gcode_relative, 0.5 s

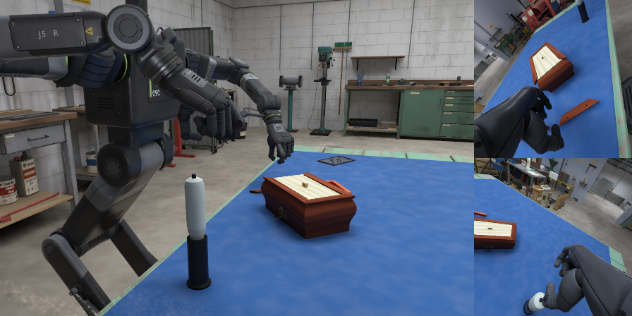R 383 -335 279, -4 25 -97, 99 17 0, 20, tips 17 23 106, 17 71 108, 7 44 74, -10 40 67, -21 39 60. L 344 262 92, 1 0 -100, -64 77 0, 19, tips 17 -23 106, 17 -71 108, 6 -43 74, -10 -40 66, -21 -39 60. Base. Camera 649 -895 401, -35 91 -24, 93 36 -1

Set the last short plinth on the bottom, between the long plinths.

T1 G91 G1 X0.0 Y0.0 Z0.0 A0.0 B0.0 C0.0 S20.3
T2 G91 G1 X-3.1 Y-9.9 Z-18.1 A-0.5 B-0.5 C0.0 S19.4
